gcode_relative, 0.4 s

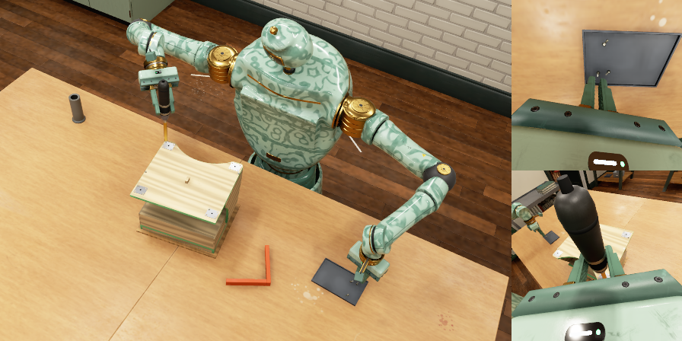R 466 -247 343, 64 62 -46, 70 -71 1, 31. L 496 449 34, -3 1 -100, -28 -96 0, 8. Camera 1436 442 1442, -61 -24 -75, -45 89 8

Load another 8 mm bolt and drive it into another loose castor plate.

T1 G91 G1 X-0.5 Y0.2 Z-3.3 A0.0 B0.0 C0.0 S21.9
T2 G91 G1 X0.0 Y0.0 Z0.0 A0.0 B0.0 C0.0 S9.2
